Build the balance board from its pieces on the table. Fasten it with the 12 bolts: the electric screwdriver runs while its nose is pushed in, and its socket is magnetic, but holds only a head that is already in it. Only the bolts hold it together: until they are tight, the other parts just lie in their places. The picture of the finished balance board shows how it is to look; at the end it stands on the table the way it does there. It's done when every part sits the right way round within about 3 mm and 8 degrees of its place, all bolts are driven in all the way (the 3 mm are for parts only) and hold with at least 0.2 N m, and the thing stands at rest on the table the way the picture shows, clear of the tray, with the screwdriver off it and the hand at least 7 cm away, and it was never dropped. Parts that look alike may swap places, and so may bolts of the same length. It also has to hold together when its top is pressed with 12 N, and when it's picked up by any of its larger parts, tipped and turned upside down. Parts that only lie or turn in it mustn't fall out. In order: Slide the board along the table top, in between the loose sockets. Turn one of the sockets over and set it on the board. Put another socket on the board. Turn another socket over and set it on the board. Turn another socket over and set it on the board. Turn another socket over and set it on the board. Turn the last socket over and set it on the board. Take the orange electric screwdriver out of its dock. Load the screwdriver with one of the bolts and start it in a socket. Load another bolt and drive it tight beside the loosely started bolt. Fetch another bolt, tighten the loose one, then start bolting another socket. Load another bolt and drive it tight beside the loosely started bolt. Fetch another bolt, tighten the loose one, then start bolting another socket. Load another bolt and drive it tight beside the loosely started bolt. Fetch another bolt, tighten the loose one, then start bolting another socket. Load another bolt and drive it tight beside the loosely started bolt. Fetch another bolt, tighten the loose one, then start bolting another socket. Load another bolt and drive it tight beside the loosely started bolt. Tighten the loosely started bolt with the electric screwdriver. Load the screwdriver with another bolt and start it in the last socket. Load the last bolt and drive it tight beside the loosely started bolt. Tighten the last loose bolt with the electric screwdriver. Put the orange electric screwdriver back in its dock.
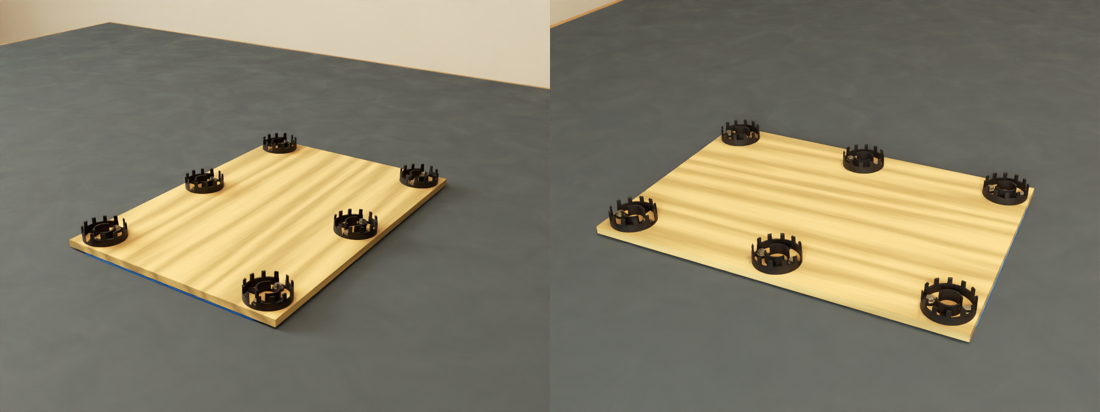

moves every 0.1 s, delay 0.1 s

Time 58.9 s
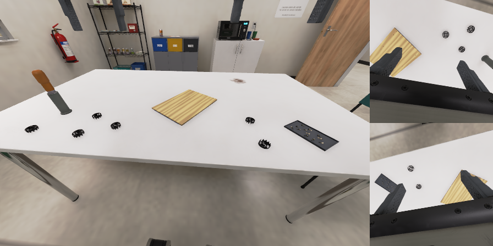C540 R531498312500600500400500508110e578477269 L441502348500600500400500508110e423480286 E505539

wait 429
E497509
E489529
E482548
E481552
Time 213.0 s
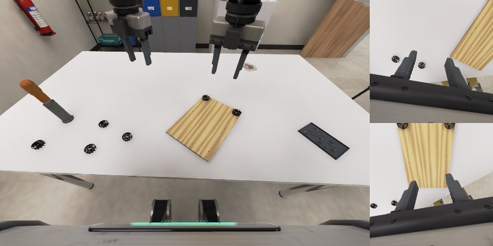C552 R534550338500600500590500457056e592503296 L465550359500600499591500458057e426494298 E500552

R491499501500498500500 L489499495500497500500 B516500491
R490499501500498500500 L488499495500498500500
R489499501500497500500 L488499495500498500500
R492499500 L491499496500498500500
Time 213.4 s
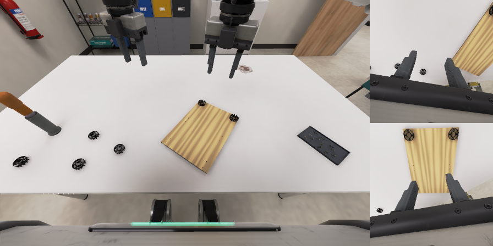C552 R524554334500600499592500460056e583507292 L455554352500600499592500461057e416498291 E500552

R496500501 L495500499
hold
hold
hold
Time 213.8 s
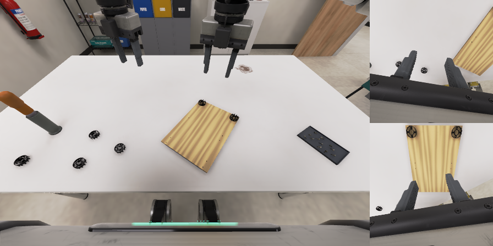C552 R522554334500600499592500461056e581507293 L453554351500600499593500462057e414498291 E500552

hold
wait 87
R502503498 L499502497
R505507495 L497505491
R510514491 L494509484500501500500
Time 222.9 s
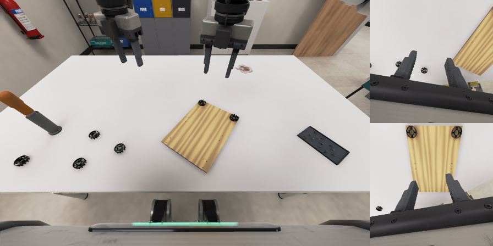C552 R523555333500600499592500461056e583508293 L453555350500600499593500462057e412498290 E500552

R515521487 L491513476
R519529483 L489519469500502500500
R522536480 L487525464500503500500
R523539479 L487529462
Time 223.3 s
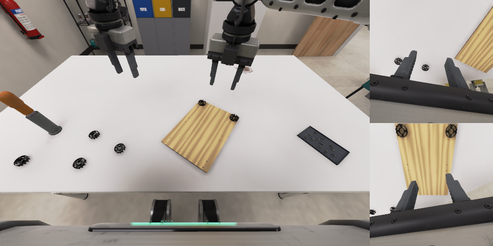C552 R529563328500600500592500461056e590512290 L449560341500600499592500460057e404498285 E500552

R523541480 L488531462500502500500
R520538483 L488532463500503500500
R517533485 L486533464499502500507e474519482
R513525489501500500500 L486535465499502500500
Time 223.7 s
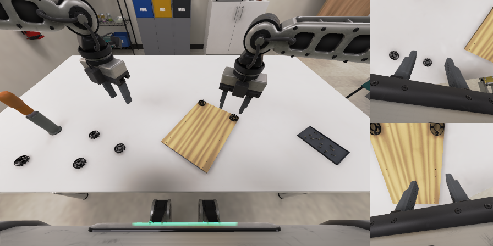C552 R539583319500600500592500461056e603522283 L443576322500600500590500456057e388505275 E500552

R508517493 L487537466500503500514e477526483
R504510497 L488537469
L489537472500502500504e482529485
L491534476
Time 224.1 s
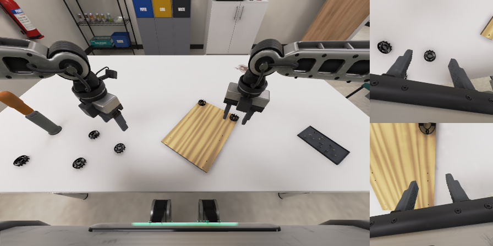C552 R542589316500600501592500461056e605523281 L437592308500600500589500454077e379517268 E500552

L492529482499501500500e491520490
Re499497501 L495522488
L498514494500501500500e497512496
Re499498501 L500507498
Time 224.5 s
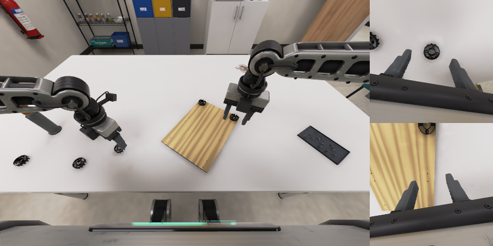C552 R543589316500600500592500461056e605523281 L434603301500600499588500452077e377522266 E500552

Le498506498
R500499500500500500500
hold
L500499500
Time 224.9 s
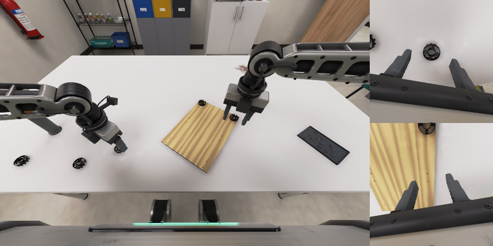C552 R543590316500600500592500461056e605524281 L434605300500600500588500452077e376525265 E500552

hold
hold
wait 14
L500501500500500500495
L500505500
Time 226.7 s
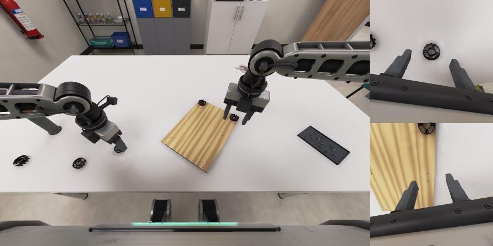C552 R543589316500600500592500461056e605523281 L434604300500600500587500452077e376525265 E500552

L500509500500499500488
L500514499
L501516500500500499495
L501515500
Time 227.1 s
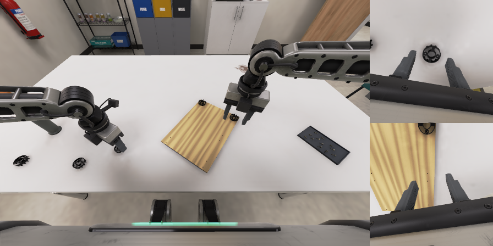C552 R543589316500600500592500461056e605523281 L434608300500600500588500452059e377526266 E500552

L500511500
L499506500
L500502500
L500501500
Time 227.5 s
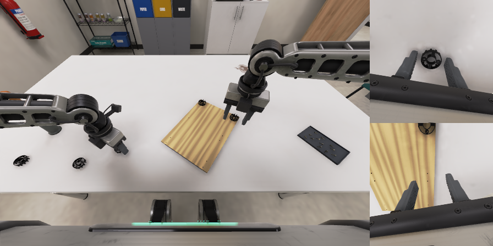C552 R543589316500600500592500461056e605523281 L434613300501600500588499452054e377528267 E500552

hold
hold
L500500500500500500473
hold
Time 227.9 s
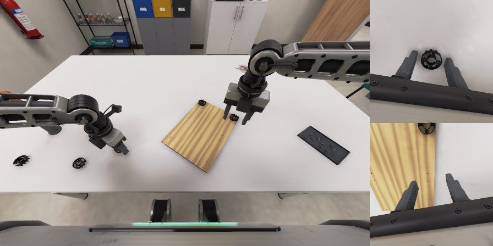C552 R543589316500600500592500461056e605523281 L434613300501600500588499452040e377528267 E500552

hold
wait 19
R499500500500501501500 L500498500
R497499501500505504500 L500495500
R494497501499510508500 L502491501500499499500
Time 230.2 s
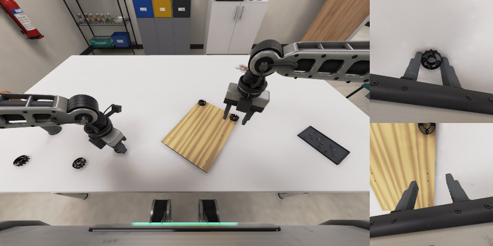C552 R542589316499600500592501460056e606524281 L434613300501600500588499452037e377528267 E500552

R491495501498517513500e509501490 L506484502500497497500
R488493501496523517500 L512478503499493492500e497493493
R485491501494528521500 L520474504498487486500
R483490501491531525500 L529472507497482480500
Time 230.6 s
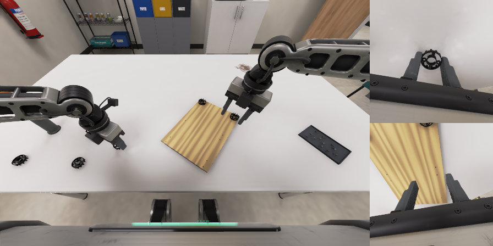C552 R541586324481598499578515440056e611524285 L439606308507600500590494457037e379525272 E500552

R482490501487531526500 L537472510494478473500
R482490502484529525500 L542471512491475470500
R482490502481527525500 L544471514488475469500
R483490502479525526500 L545473514485477468500e501506504
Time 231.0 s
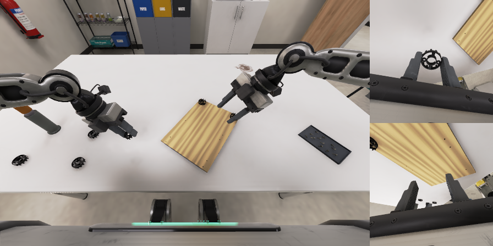C552 R532581325442581499528520406056e618531277 L457591313548588499587452495037e377526268 E500552

R483490502477523525500 L545475514482479468500
R483491501474521525500 L545477514480481468500
R483491501472519525500 L545479513478484468500
R484490501470516525503 L545481513477486468500
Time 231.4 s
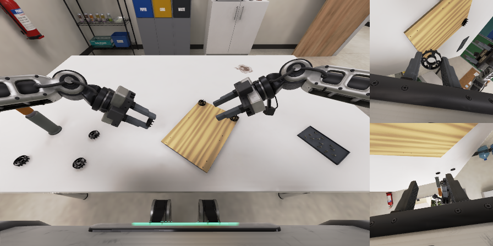C552 R523578318417556500495492400056e617536266 L472582311580560498557424532037e376531265 E500552

R484491502469512526500 L545484513476489469500
R483492502470509525504 L542487512477493472500
R483493501473506522500 L536490510480496477500
R483494500478504518500 L527493506485498483500
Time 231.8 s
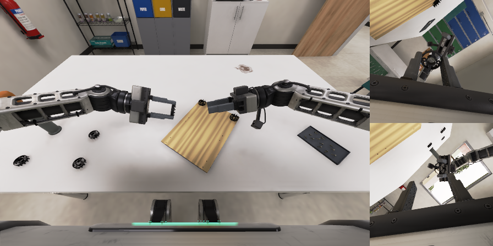C552 R516575319402521500488444418063e616545266 L492574316598518499514426566037e383546273 E500552

R484496500484502512500 L518497503492499489500
R486497500490500507500 L510499501497500495500
R489499501496500504500 L504500500499500498500
R493500501
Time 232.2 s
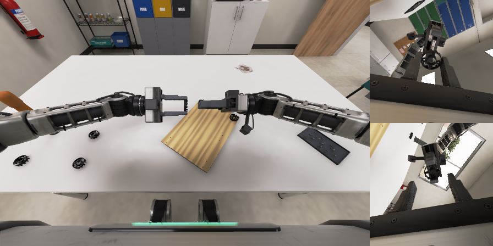C552 R508573319400500500499423436063e611553269 L500572318600500500500436577037e390555276 E500552

L500500500
hold
hold
hold
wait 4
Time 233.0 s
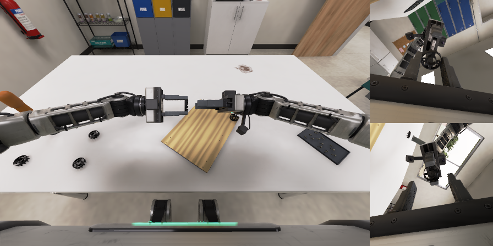C552 R507573319400500501500423436063e611553269 L500572318600499500500436577037e390555276 E500552

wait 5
R499500499500500500497
R495500499
R491500499500500500496
R487500499
R486501499
